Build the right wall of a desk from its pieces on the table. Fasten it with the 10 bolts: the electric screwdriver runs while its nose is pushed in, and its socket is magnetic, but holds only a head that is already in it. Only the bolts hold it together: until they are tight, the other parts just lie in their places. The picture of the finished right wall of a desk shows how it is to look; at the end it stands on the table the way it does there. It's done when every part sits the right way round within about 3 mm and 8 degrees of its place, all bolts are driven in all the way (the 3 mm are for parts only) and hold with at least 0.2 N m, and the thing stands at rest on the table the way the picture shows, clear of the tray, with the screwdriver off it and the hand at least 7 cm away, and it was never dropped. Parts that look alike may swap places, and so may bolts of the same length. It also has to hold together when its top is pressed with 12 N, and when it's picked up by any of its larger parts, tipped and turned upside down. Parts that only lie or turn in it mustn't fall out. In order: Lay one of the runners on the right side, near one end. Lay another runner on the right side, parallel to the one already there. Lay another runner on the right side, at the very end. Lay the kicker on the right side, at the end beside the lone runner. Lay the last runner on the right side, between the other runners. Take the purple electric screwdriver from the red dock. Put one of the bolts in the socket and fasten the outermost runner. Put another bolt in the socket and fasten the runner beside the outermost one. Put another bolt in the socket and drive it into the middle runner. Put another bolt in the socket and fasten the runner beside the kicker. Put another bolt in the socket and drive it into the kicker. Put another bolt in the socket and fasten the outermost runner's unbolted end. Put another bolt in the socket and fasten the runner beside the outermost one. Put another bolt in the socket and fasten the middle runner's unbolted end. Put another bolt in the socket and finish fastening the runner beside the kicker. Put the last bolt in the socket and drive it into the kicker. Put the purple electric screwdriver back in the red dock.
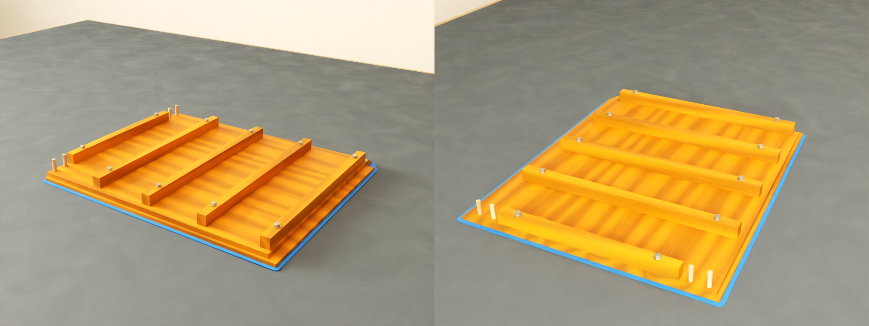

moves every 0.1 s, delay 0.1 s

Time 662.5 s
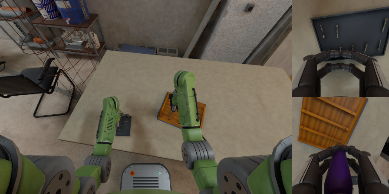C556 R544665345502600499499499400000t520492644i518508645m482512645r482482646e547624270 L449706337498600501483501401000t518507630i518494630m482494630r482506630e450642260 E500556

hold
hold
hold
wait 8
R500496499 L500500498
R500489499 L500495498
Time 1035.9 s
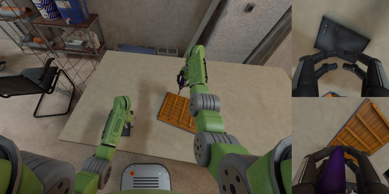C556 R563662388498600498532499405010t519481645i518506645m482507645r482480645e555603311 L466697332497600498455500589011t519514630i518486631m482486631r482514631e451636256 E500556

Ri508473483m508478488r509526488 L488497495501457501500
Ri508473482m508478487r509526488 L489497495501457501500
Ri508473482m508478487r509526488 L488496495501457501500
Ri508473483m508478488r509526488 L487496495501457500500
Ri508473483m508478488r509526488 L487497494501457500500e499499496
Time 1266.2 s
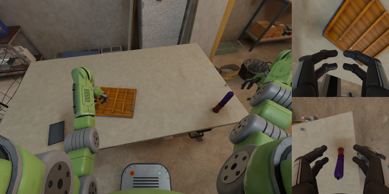C556 R656650361499600499501499400067t518459646i518541646m482541646r482458646e603584303 L424668355499600502582500557011t519514631i518486631m482486631r482514631e441615279 E500556

done
